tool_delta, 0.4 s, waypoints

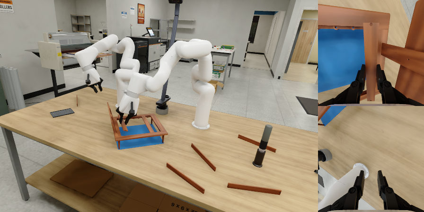R -425 454 1360, 39 92 -1, -92 39 2, 30. L -175 518 1012, -29 95 -15, -90 -32 -30, 24. Camera 646, 2 38 92, 100 -5 0

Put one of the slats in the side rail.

R391622494480493481500 L500500500500500500496
